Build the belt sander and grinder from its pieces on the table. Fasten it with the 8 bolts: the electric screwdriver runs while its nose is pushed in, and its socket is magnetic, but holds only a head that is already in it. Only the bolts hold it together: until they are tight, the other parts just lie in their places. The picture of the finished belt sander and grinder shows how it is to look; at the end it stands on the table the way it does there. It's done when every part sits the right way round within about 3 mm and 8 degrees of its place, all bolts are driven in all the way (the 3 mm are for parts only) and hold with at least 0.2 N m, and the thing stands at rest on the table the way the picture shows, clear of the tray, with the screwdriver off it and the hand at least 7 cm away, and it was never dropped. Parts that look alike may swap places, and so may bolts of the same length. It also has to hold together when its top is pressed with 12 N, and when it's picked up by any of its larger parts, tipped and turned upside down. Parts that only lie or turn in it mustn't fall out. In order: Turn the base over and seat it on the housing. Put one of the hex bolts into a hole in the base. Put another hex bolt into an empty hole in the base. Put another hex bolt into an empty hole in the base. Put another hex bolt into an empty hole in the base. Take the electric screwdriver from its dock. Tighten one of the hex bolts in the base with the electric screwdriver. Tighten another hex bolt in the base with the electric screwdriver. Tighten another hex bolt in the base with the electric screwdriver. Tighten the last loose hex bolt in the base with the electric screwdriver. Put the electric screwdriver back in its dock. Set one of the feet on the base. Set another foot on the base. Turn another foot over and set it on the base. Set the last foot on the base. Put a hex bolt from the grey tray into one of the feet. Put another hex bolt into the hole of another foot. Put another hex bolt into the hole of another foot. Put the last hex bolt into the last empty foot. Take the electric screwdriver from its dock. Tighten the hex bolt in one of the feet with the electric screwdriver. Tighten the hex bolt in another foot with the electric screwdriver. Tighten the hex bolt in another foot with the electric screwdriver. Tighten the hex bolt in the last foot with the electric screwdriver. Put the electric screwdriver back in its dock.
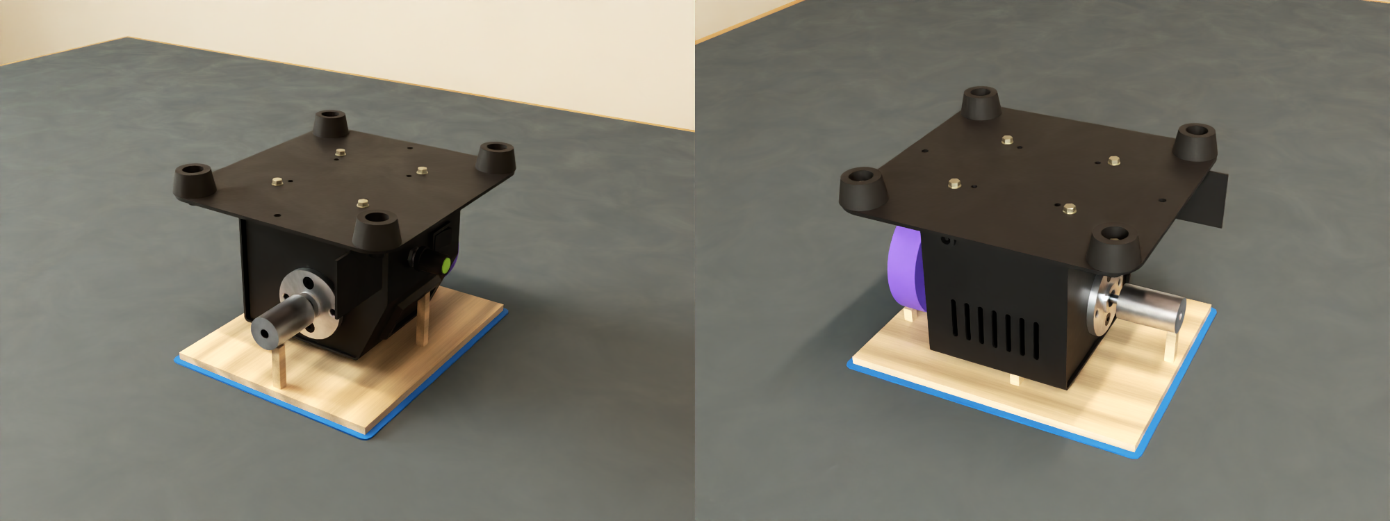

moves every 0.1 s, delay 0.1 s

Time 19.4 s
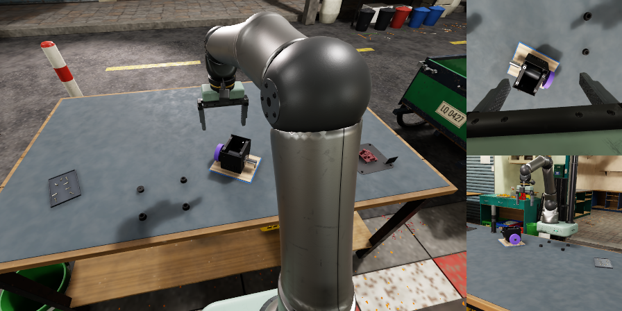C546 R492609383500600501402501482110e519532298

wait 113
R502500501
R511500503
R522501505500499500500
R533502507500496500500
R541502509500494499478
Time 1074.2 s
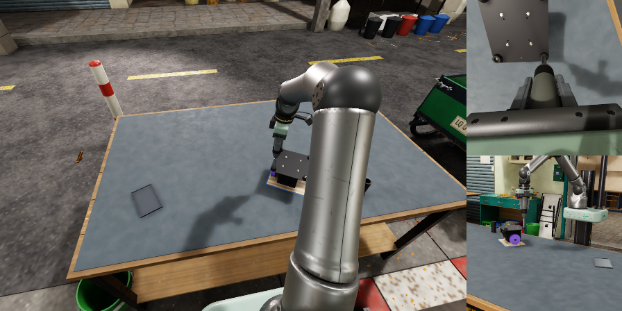C546 R544653407497600501467500405035e545551328

hold
hold
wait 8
R500507499
hold
R500506500
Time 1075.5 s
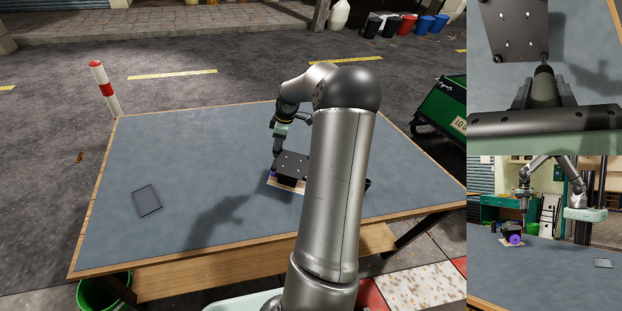C546 R544653407497600501466500406035e545551328

hold
hold
hold
hold
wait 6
R500502499
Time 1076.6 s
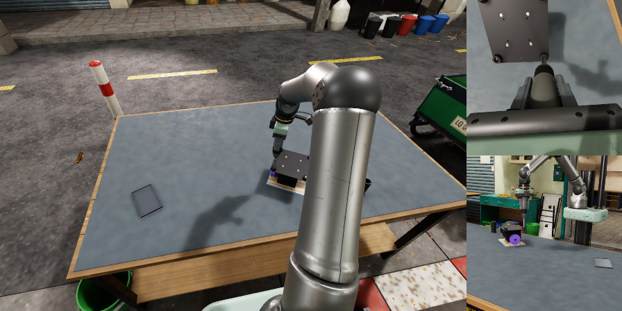C546 R544653407497600501466500406035e545551328

R501495499
R502488499
R503483499
R513484495
R527493488
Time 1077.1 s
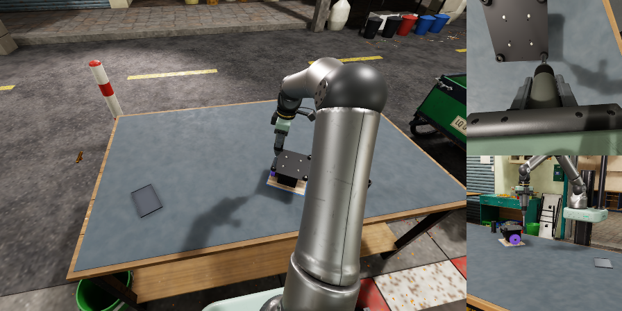C546 R547647406497600501466500406035e546549325

R537499483
R540500481
R539500482
R537499484501500500500
R529500488
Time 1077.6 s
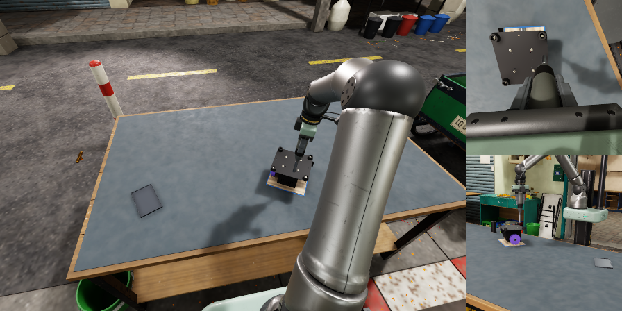C546 R568647396497600502466501406035e554545318

R518503493
R509504497
hold
hold
hold
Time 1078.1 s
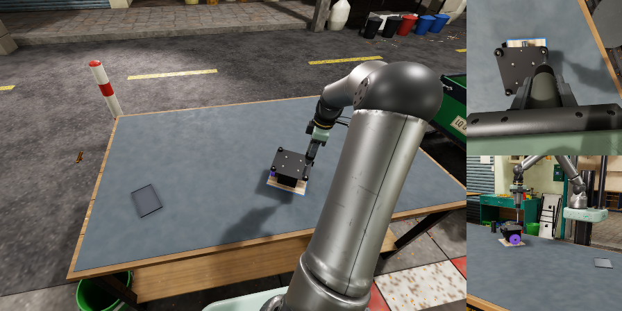C546 R573648394497600502466501406035e556546317

hold
R500499500
R500499500500499501500
hold
R500499500500500500500
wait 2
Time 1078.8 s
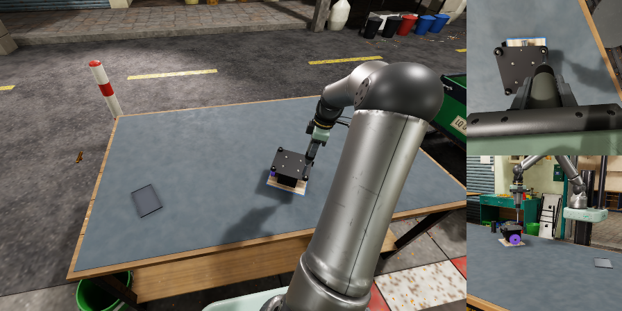C546 R573648395497600502467501406035e557546317

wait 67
R502499499
R503500499
R503500499
R503500499
R503499498
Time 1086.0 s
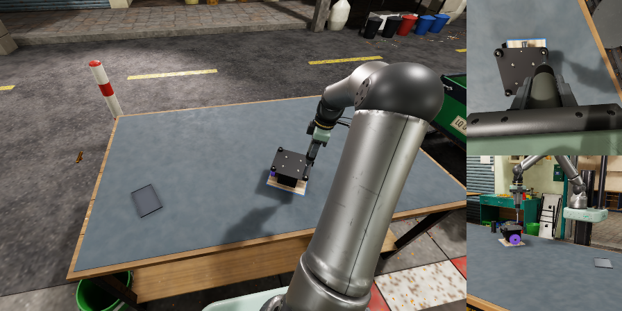C546 R574649394497600502467501406035e557546317

R503499498
R503500499
R503500499
hold
hold
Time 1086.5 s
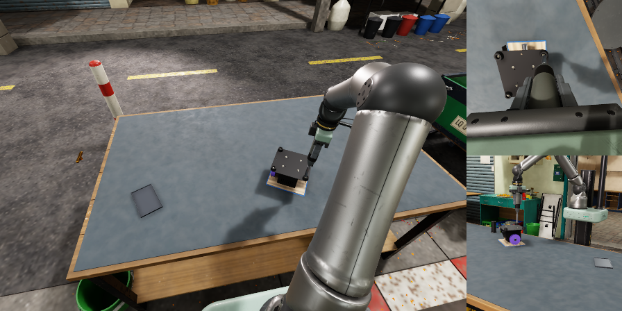C546 R576649394497600502467501406035e558546317

hold
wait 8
R500499499501500499500
hold
hold
hold
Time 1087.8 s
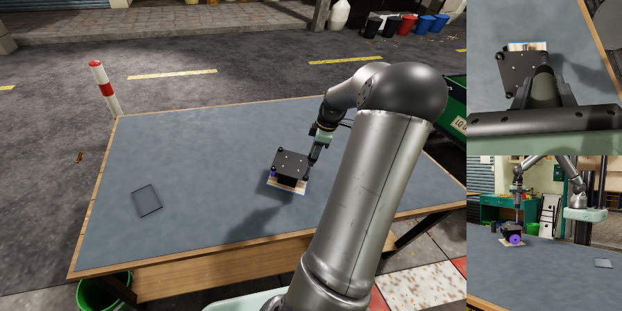C546 R576649393498600503467502406035e557545316

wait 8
R500499500
R500500500
hold
R500500500
hold
R500500500
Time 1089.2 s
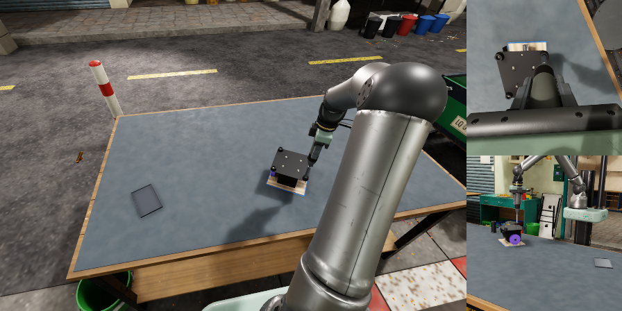C546 R576650393498600503467502406035e558546317

hold
R500500500
hold
hold
hold
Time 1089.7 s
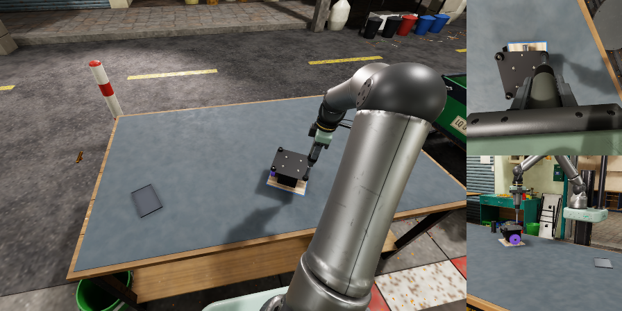C546 R576650393498600503467502406035e558546317

hold
hold
hold
hold
hold
hold
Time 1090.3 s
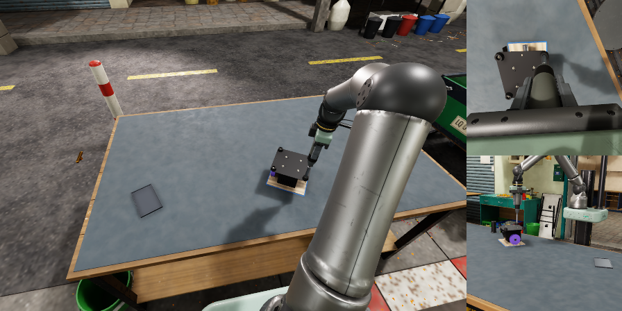C546 R576650393498600503467502406035e558546317

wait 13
R500500499
hold
hold
hold
hold
hold
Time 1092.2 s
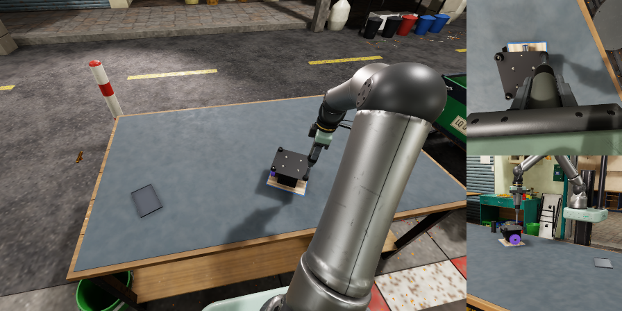C546 R576651393498600503467502406035e558546317

hold
hold
hold
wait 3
R500501499
R500503499
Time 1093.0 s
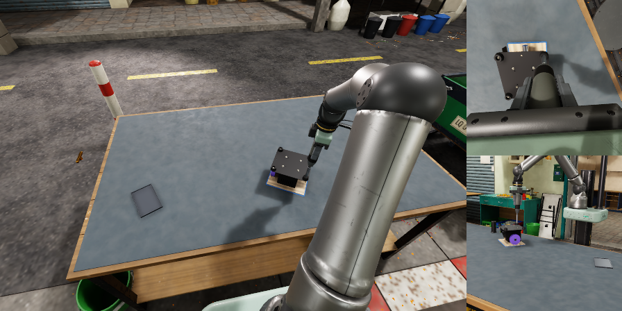C546 R576651393498600503467502406035e558546317

R500505499
R500505500
hold
R500504500
hold
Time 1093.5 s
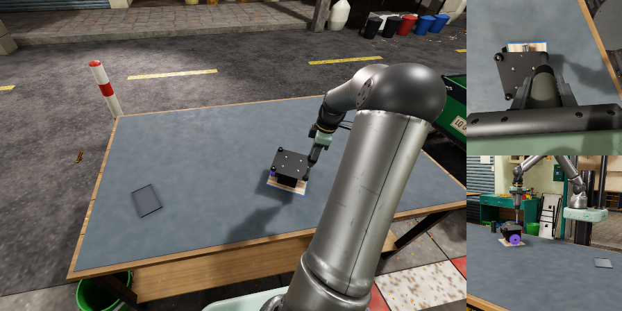C546 R576651393498600503467502406035e558546317

R500504499
hold
R500504500
hold
hold
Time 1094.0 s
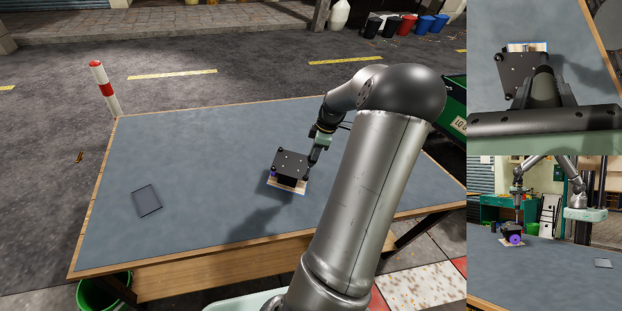C546 R576652393498600503467502406035e558546318

R500504499
hold
hold
hold
hold
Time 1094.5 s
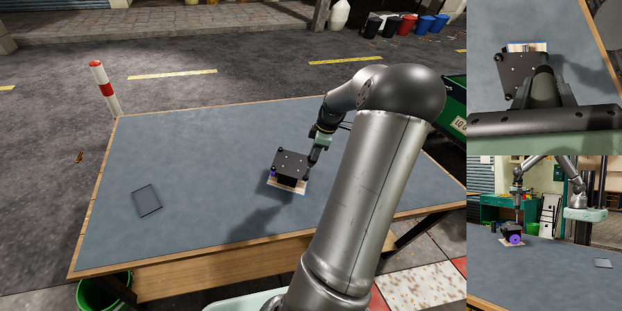C546 R576652393498600503467502406035e558546317

hold
hold
R499504500
R500505500
hold
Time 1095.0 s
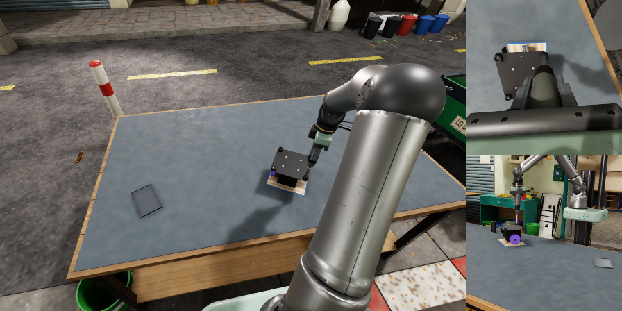C546 R576652393498600503467502406035e558546318

R500504499
hold
R500505500
R500505500
hold
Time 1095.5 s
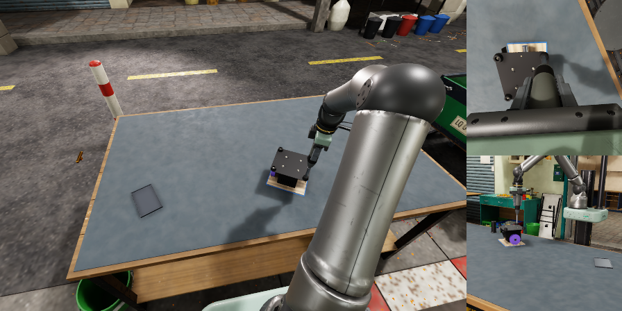C546 R576652393498600503467502406035e558546318

hold
hold
hold
R500505499
hold
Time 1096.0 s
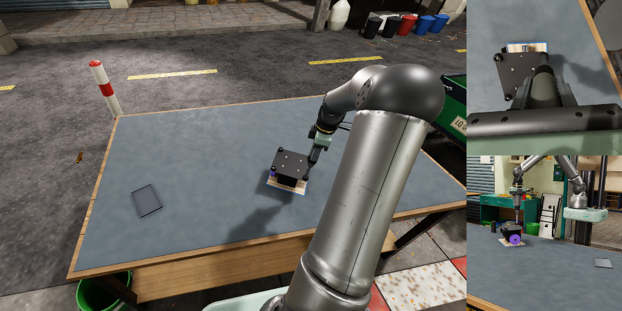C546 R576652393498600503467502406035e558546318

hold
hold
R499505500
hold
R500505499
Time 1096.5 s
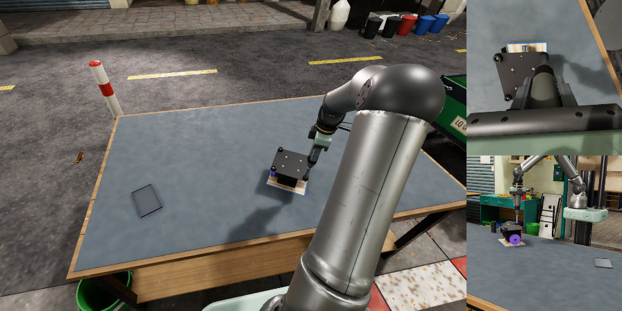C546 R576653394498600503467502406035e558546318

R500505499
hold
hold
R500506500
hold
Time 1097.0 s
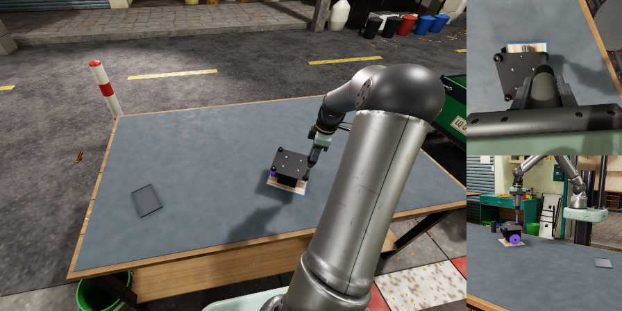C546 R576653393498600503467502406035e558547318

R500505499
hold
hold
hold
R500505500
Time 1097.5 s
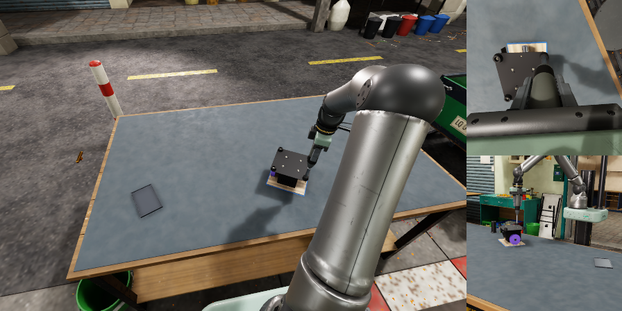C546 R576653393498600503467502406035e558547318

hold
hold
hold
hold
hold
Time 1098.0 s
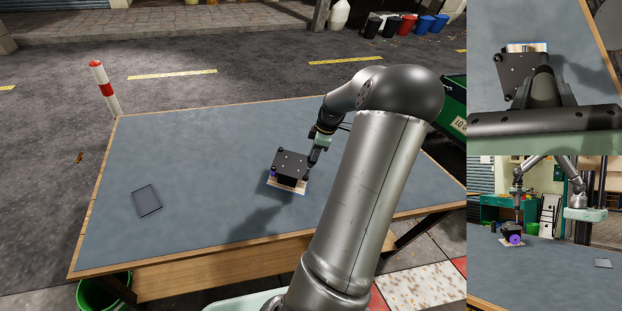C546 R576653394498600503467502406036e558547318

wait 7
R500502499
R500493499
R504482499
R512471500499502500500
R523470500499504499500
R535482501500504500500
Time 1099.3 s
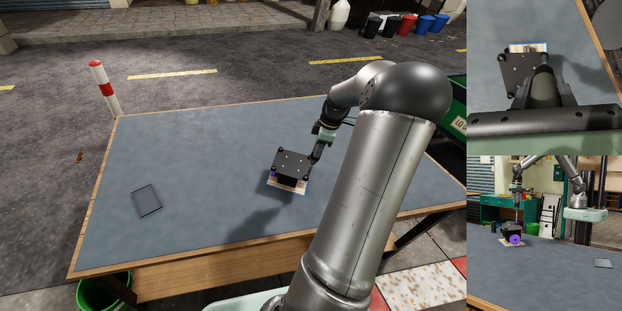C546 R580644393498600502465501406035e558544315

R545494501500504500500
R549503501500505500500
R547506502500506499500
R547507501499507499500
R546506501499506499500
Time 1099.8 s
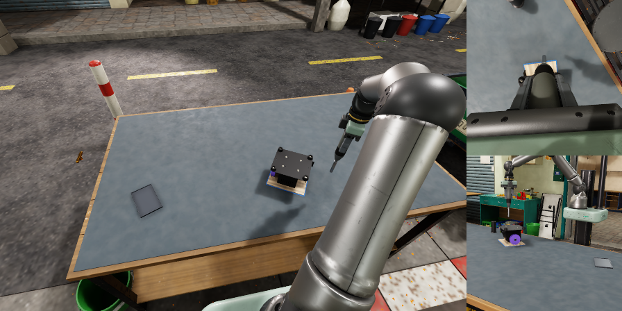C546 R604643394498600502456501410035e570552319

R547506501500506499500
R547506500500506499500
R546507501500505499500
R543508502500505500500
R540509502500504500500
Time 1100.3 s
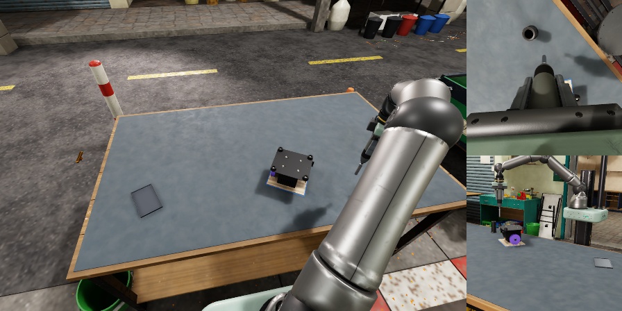C546 R630647395499600501446500416035e582567324

R534511500500503499500
R520512500
R509509500
R502504501
hold
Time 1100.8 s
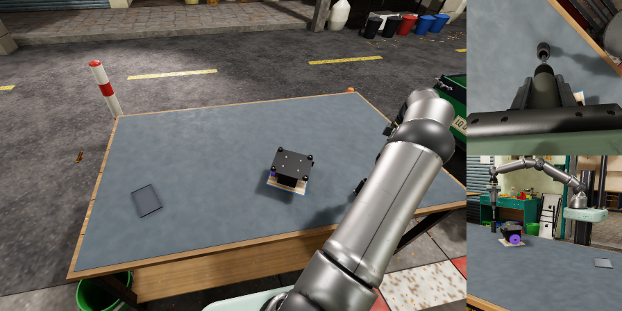C546 R643653395500600501443501418035e588576326

R499499500
hold
hold
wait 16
R501501499
R503507498501500502500
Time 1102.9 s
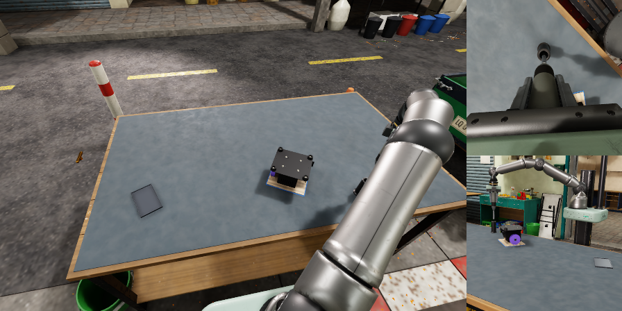C546 R643654395500600501443501418035e588576326

R504514498502500503500
R502521498
R500525499
R500526501
R501525501
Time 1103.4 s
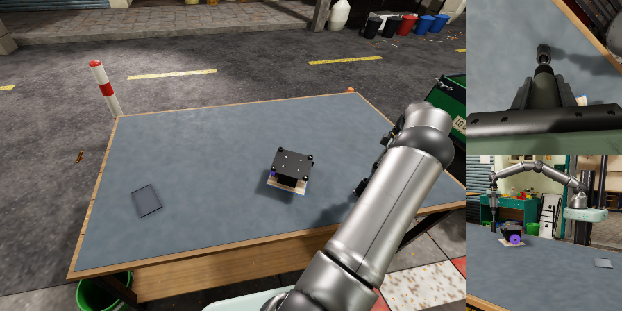C546 R644666394497600503443501418035e591581326

R501524499
R502521499
R501517500
R499511501
R499504500
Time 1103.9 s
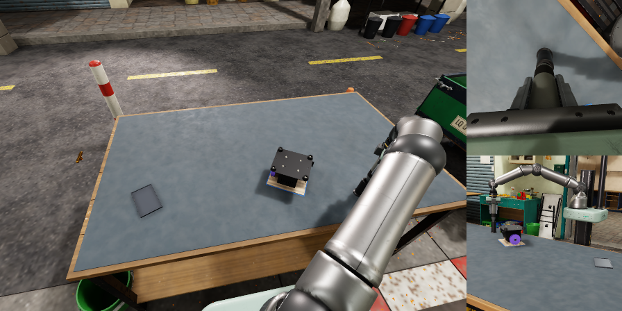C546 R644677394497600503443501418035e593587328

hold
hold
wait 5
R499500500
R499501500
R499501500501500500500
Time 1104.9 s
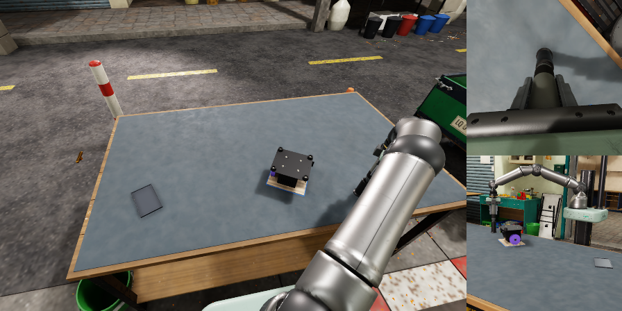C546 R644678394497600503443501418035e593587328

R499501499
R500501499
R499501500
R499502500
hold
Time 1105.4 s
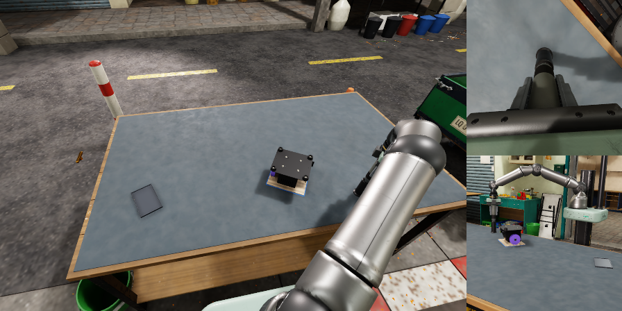C546 R644679394497600503443501418035e593587328

R500501499
R500500499
hold
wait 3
R500501499499500500527
hold
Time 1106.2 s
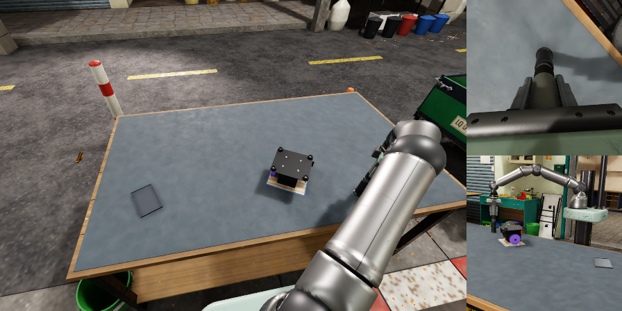C546 R644679394497600504443502418035e593587328

hold
hold
hold
hold
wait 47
R500496500
